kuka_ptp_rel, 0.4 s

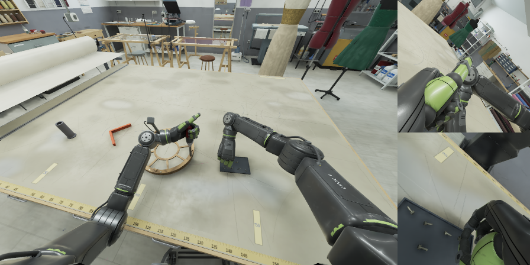R joints 67 17 -79 51 100 -108 -133, 459 -142 783, -6 2 -100, -98 21 7, 0, tips 18 41 105, 19 53 107, 6 45 63, -10 43 56, -22 42 51. L joints 25 12 -16 91 96 -60 21, 483 -17 975, -38 -93 -3, -93 38 -4, 0, tips 65 -95 79, 23 -33 65, 5 -31 66, -11 -31 67, -29 -45 76. Torso joints 393. Base. Head 0 45. Camera 105 0 1364, 70 0 -71, 0 -100 0

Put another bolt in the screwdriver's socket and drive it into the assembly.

R: PTP_REL {A1 0.03, A2 -0.08, A3 0.01, A4 -0.08, A5 0.00, A6 -0.03, A7 0.00}
